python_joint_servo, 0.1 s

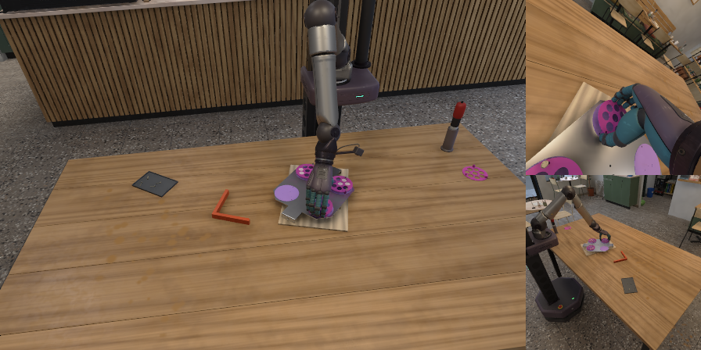R joints 27 53 14 100 48 -15 -50, 600 -154 44, 2 0 -100, 92 -38 2, 70, tips 15 6 124, 21 90 126, 4 91 125, -12 90 122, -28 89 109. Torso joints 684. Base. Camera 1454 -401 877, -78 5 -62, 10 99 -4
arm.servo_j([0.474, 0.919, 0.245, 1.737, 0.832, -0.253, -0.878])
arm.gripper.move(0.070)
arm.move_thumb(0.015, 0.006, 0.124)
arm.move_index(0.021, 0.090, 0.126)
arm.move_middle(0.004, 0.091, 0.125)
arm.move_ring(-0.012, 0.090, 0.122)
arm.move_little(-0.028, 0.089, 0.109)
torso.move(0.684)
base.move(0.000, 0.000, 0.000)

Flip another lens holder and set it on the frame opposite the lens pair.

arm.servo_j([0.473, 0.921, 0.244, 1.736, 0.834, -0.251, -0.879])
arm.gripper.move(0.075)
arm.move_thumb(0.015, 0.002, 0.124)
arm.move_index(0.021, 0.092, 0.126)
arm.move_middle(0.004, 0.094, 0.125)
arm.move_ring(-0.012, 0.092, 0.122)
arm.move_little(-0.028, 0.091, 0.108)
